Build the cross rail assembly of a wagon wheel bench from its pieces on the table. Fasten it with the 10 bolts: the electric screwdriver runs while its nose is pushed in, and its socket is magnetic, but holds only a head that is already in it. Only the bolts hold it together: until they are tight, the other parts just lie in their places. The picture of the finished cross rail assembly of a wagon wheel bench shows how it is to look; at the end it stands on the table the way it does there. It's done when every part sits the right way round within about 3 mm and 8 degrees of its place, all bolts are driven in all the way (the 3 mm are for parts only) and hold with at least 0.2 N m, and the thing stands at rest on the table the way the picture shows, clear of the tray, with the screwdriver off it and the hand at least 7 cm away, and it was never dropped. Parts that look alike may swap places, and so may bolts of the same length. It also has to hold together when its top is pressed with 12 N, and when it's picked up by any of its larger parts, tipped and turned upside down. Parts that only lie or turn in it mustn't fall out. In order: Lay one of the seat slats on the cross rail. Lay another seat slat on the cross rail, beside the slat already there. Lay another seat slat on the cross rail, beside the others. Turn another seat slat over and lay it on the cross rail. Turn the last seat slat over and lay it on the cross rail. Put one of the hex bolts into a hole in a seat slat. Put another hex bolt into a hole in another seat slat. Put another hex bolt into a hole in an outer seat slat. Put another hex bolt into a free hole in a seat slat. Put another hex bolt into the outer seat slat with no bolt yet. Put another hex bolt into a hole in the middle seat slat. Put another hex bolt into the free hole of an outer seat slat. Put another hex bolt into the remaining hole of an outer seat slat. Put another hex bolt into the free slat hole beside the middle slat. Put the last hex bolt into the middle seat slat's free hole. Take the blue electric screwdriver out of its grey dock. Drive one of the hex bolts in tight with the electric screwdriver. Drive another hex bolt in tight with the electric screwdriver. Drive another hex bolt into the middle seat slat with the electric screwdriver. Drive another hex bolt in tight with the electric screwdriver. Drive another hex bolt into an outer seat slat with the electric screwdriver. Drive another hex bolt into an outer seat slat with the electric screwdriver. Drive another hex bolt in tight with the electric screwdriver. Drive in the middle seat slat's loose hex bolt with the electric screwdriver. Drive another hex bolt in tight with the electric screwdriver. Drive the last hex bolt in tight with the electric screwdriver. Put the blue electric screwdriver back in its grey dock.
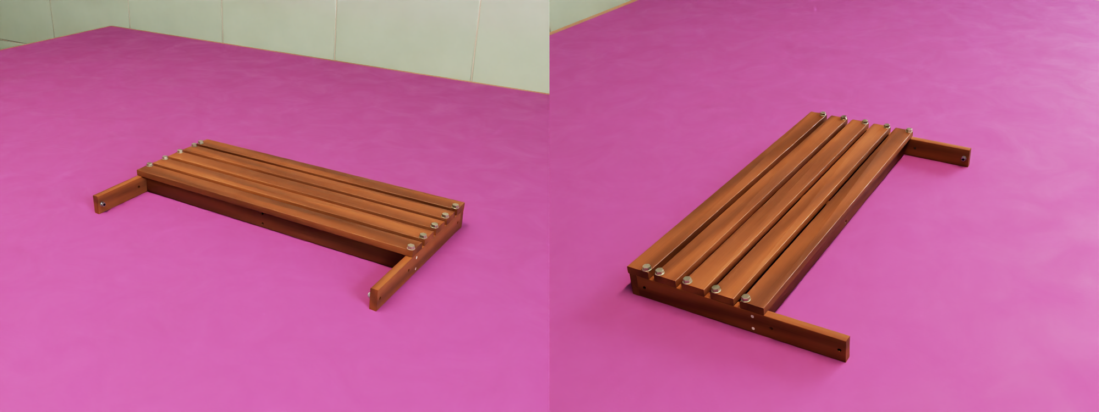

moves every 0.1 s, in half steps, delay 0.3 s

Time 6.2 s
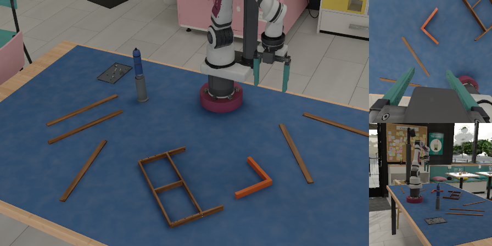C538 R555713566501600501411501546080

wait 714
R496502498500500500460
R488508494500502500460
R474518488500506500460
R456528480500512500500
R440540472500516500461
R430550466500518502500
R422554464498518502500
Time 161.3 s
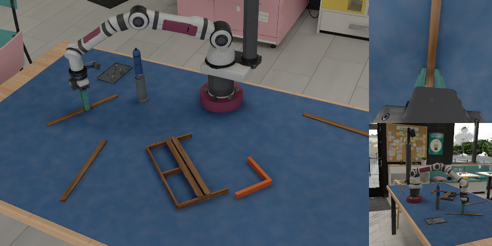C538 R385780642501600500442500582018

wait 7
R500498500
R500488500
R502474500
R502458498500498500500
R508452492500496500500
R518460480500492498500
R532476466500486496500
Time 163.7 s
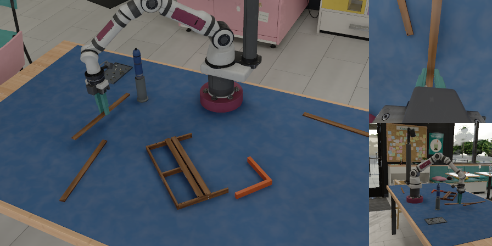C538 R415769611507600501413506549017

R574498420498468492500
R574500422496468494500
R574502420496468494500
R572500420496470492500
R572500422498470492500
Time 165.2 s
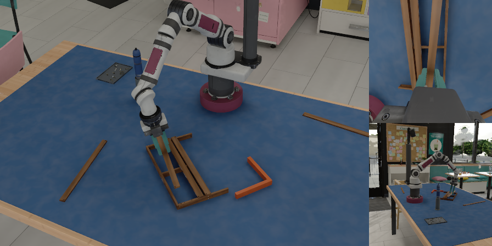C538 R472768553518598509407520468017

R504516494
hold
R500502500
hold
hold
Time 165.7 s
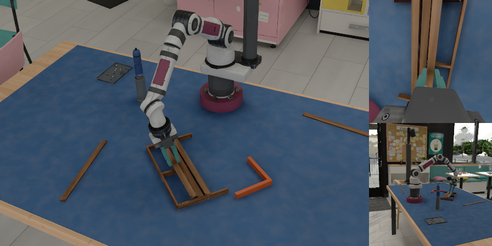C538 R476773548519598509409521463017

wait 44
R500502500
R500506500
R500508500500502500500
R500508500
R500508500
R500506500
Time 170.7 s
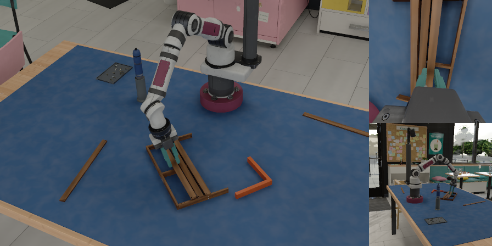C538 R476774548519598509409521464017

hold
hold
R500502500500500500515
R500502500500500500505
hold
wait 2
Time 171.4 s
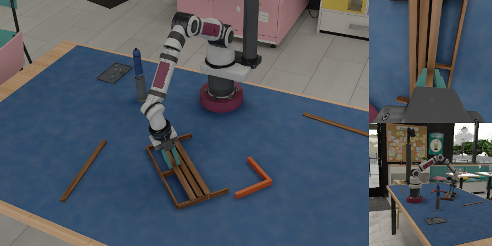C538 R476775548519598509409521464017

hold
hold
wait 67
R500494500
R500484500
R504474502
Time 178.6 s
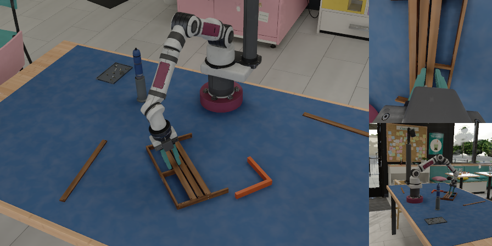C538 R476775548519598509409521464022

R512470504500498500500
R528476510498496500500
R548486518498494500500
R568494526500492502500
R584496534500490502500
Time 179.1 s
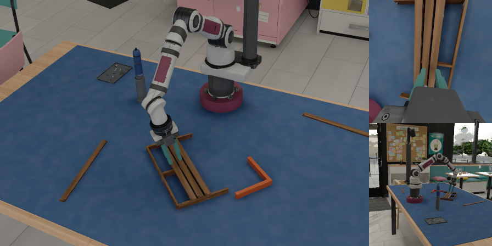C538 R480769550518598508410520462022

R594498538498488502500
R596498540498488502504
R598500540498488502500
R600500540498488500500
R602500538500490500500
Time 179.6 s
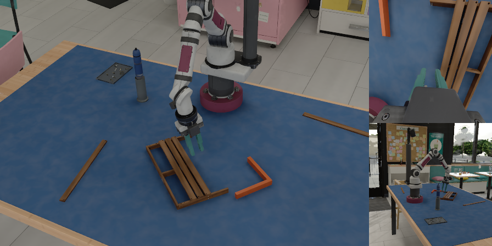C538 R500768559514599507413516454022

R600500536500490500500
R600502536498488500500
R598502536498488500500
R600502536498490500500
R602502536498488500500
